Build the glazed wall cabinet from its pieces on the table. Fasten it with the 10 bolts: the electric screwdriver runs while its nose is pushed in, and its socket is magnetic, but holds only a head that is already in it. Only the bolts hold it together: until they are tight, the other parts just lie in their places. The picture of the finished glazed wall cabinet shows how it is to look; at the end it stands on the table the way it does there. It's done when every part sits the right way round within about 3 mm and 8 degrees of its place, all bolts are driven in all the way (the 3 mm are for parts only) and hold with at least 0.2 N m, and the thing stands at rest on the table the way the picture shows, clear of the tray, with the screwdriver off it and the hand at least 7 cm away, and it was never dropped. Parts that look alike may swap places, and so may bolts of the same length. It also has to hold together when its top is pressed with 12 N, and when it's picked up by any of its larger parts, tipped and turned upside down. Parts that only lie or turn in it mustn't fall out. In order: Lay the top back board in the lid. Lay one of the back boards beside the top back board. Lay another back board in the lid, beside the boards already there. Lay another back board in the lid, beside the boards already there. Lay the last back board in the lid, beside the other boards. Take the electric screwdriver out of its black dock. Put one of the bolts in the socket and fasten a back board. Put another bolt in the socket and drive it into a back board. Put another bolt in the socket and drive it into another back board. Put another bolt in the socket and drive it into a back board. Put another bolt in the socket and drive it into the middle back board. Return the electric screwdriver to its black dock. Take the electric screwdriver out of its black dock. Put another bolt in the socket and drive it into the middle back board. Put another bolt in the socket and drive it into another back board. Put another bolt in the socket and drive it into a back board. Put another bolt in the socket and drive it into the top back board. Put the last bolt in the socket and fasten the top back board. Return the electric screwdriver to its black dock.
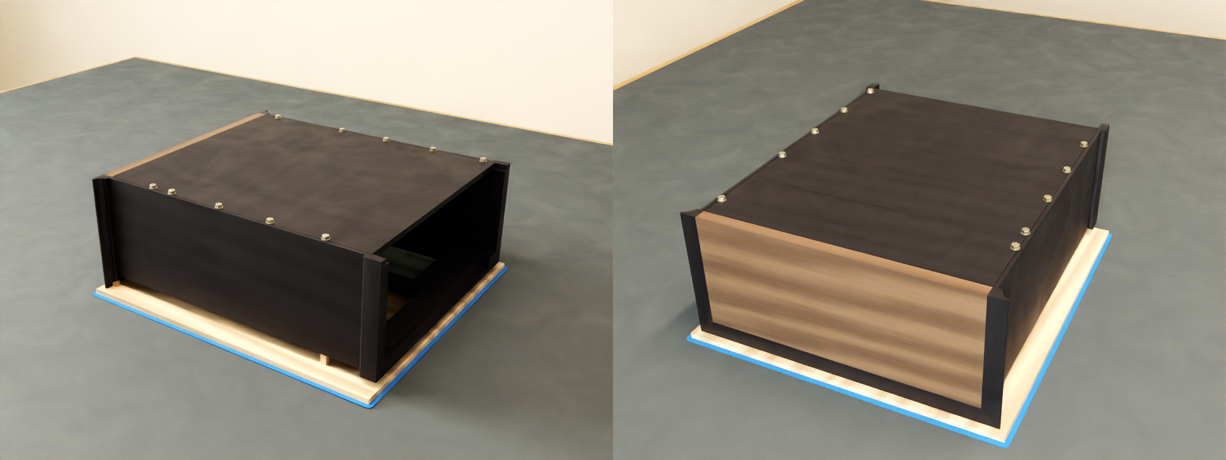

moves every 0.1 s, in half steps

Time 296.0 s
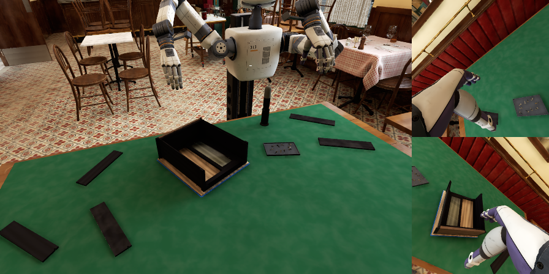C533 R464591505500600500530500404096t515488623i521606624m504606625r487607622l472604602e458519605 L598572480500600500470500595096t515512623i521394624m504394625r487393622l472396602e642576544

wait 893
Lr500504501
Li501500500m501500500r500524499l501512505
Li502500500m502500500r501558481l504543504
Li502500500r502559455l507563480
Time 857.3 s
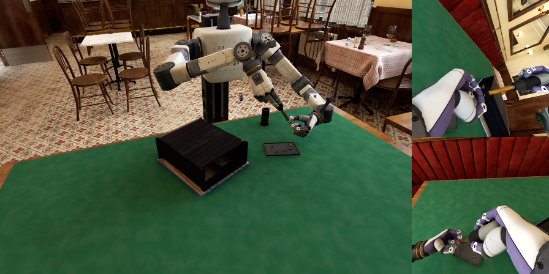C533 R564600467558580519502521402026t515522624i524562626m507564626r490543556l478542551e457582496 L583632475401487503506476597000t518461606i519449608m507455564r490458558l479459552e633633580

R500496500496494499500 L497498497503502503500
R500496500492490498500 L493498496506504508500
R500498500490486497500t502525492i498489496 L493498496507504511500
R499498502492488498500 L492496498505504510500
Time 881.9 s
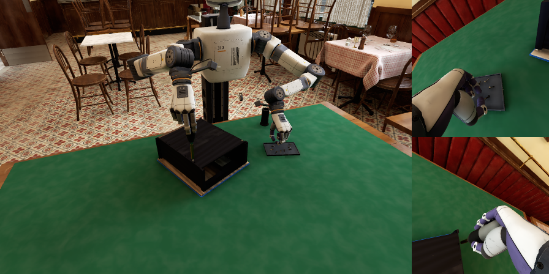C533 R484600421504600503504503400026t514523624i524561626m506565626r490543556l478542551e429574505 L574663483485599494461500592001t518465606i518441608m507457574r490460566l479461559e636612563

hold
hold
Rt502525493
Rm500486494
hold
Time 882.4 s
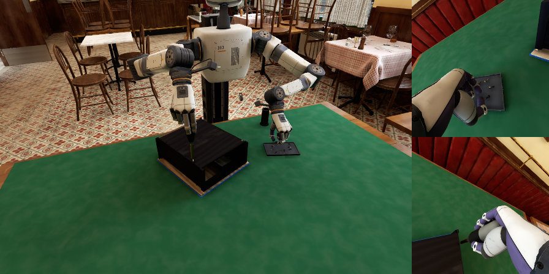C533 R484600421504600503504503400026t514523624i524561626m507565626r490543556l478542551e429574505 L574663483485599494461500592001t518465606i518441608m507457574r490460566l479461559e636612563

hold
hold
hold
hold
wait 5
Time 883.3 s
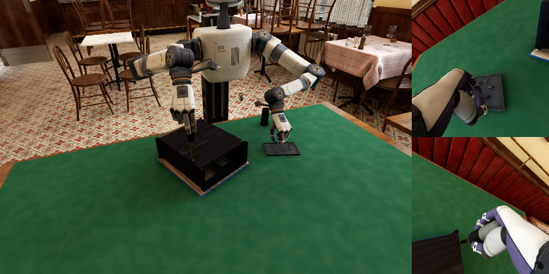C533 R484600421504600503504503400026t514523624i524561626m507565626r490543556l478542551e429574505 L574663483485599494461500592001t518465606i518441608m507457574r490460566l479461559e636612563

R503500503
R505502506
R506504508
R504504507
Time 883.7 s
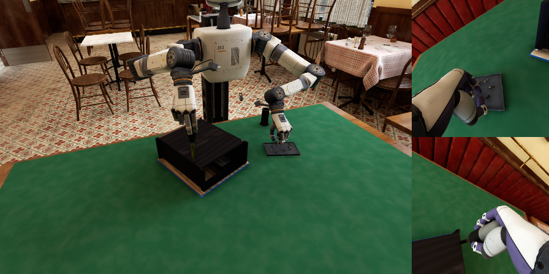C533 R484601421504600503504503400026t514523624i524561626m507565626r490543556l478542551e428575505 L574663483485599494461500592001t518465606i518441608m507457574r490460566l479461559e636612563

R503506505
R501506502i499491497
hold
R502502501
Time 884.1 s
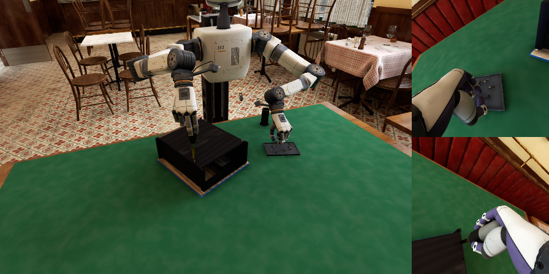C533 R485602422504600503504503400026t514523624i524561626m507565626r490543556l478542551e428575505 L574663483485599494461500592001t518465606i518441608m507457574r490460566l479461559e636612563

R500502500
R500502500
R500502500t503525492
R502504501
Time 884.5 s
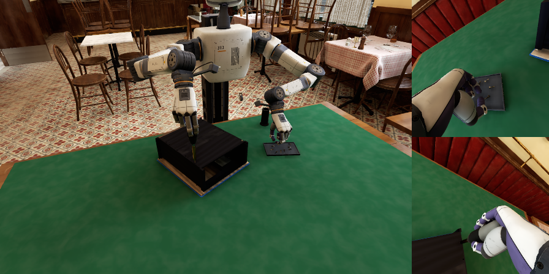C533 R485602422504600503504503400026t514523624i524561626m507565626r490543556l478542551e428576505 L574662483485599494461500592001t518465606i518441608m507457574r490460566l479461559e636612563

R500498500
hold
hold
hold
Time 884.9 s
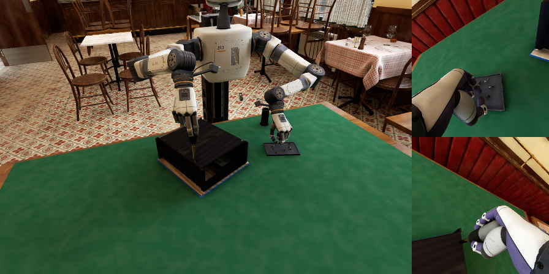C533 R485602422504600503504503400026t515523624i524561626m507565626r490543556l478542551e428576505 L574663483485599494461500592001t518465606i518441608m507457574r490460566l479461559e636612563

hold
hold
hold
hold
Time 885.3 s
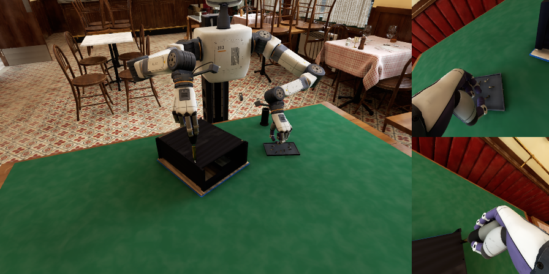C533 R485602422504600503504503400026t515523624i524561626m507565626r490543556l478542551e428576505 L574662483485599494461500592001t518465606i518441608m507457574r490460566l479461559e636612563

hold
hold
R500494500
R500488500
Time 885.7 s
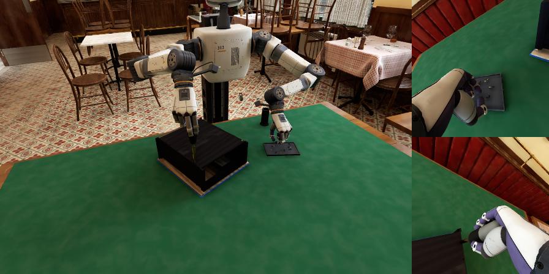C533 R485602422504600503504503400026t515523624i524561626m507565626r490543556l478542551e428576505 L574663483485599494461500592001t518465606i518441608m507457574r490460566l479461559e636612563

R498484499
R494482498
R492486498
R496490499
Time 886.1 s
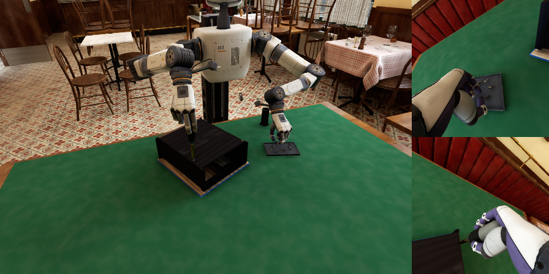C533 R484600421504600503504503400026t515523624i524561626m507565626r490543556l478542551e428575505 L574662483485599494461500592001t518465606i518441608m507457574r490460566l479461559e636612563

hold
hold
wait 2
R500498500
hold
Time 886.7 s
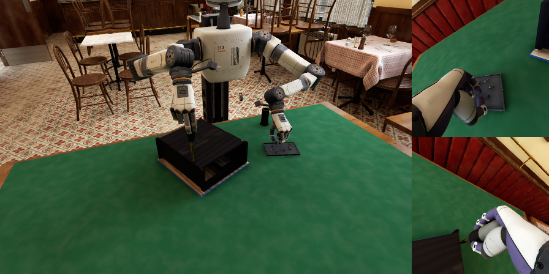C533 R484600421504600503504503400026t515523624i524561626m507565626r490543556l478542551e428575505 L574663483485599494461500592001t518465606i518441608m507457574r490460566l479461559e636612563

hold
hold
hold
hold
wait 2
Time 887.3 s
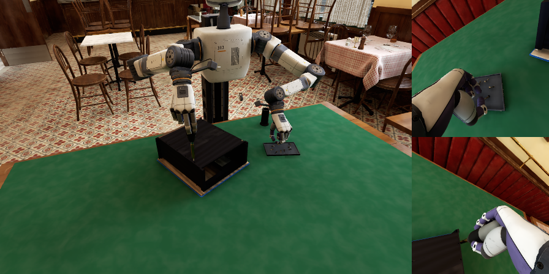C533 R484600421504600503504503400026t515523624i524561626m507565626r490543556l478542551e428575505 L574663483485599494461500592001t518465606i518441608m507457574r490460566l479461559e636612563

hold
hold
hold
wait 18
R501500502
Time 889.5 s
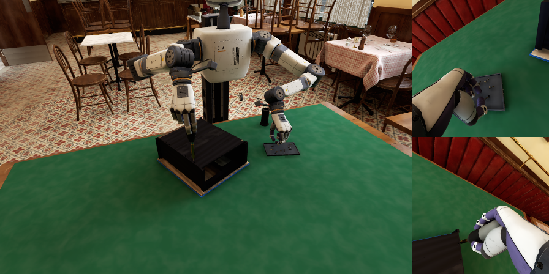C533 R484600421504600503504503400026t515523624i524561626m507565626r490543556l478542551e428575505 L574663483485599494461500592001t518465606i518441608m507457574r490460566l479461559e636612563

R505504504
R505506506
R501506502
R499506502
